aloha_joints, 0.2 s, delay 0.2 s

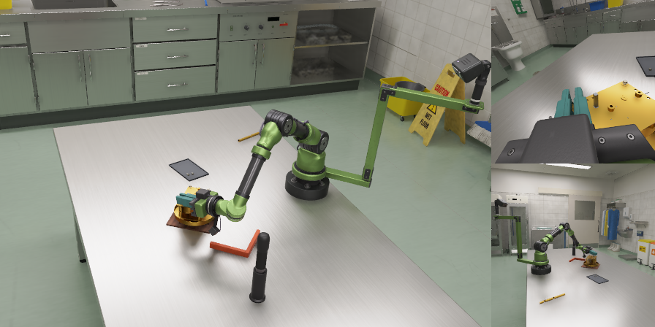R joints 16 54 2 87 -115 96 110, 428 -326 109, -19 -96 -21, -98 20 1, 8. Camera 1715 333 1079, -82 -28 -50, -36 93 7
[0.271, 0.939, 0.037, 1.516, -1.999, 1.677, 1.920, 0.09]

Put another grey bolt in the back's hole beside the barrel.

[0.229, 0.941, -0.024, 1.516, -1.944, 1.632, 1.937, 0.06]
